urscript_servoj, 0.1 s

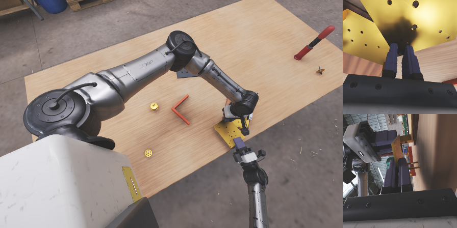R joints 37 22 -67 68 -21 41 -29, 533 11 39, 17 98 1, 0 1 -100, 3. L joints 77 26 -104 83 80 -69 122, 557 125 57, 0 0 -100, -89 46 0, 12. Torso joints 339. Base. Head 62 68. Camera 186 50 703, 17 33 -93, 88 -47 0
servoj([0.6535, 0.3879, -1.1718, 1.1895, -0.3739, 0.7084, -0.5084]) # right
rq_move(247) # right
servoj([1.3456, 0.4540, -1.8183, 1.4434, 1.4031, -1.2054, 2.1355]) # left
rq_move(221) # left
set_torso([0.339])
set_base([0.000, 0.000, 0.0000])
set_head([1.0855, 1.1869])

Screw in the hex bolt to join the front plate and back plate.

servoj([0.6583, 0.3934, -1.1755, 1.2025, -0.3747, 0.6986, -0.4984]) # right
rq_move(254) # right
servoj([1.3367, 0.4596, -1.7942, 1.4494, 1.3921, -1.2240, 2.6404]) # left
rq_move(229) # left
set_torso([0.336])
set_base([0.000, 0.000, 0.0001])
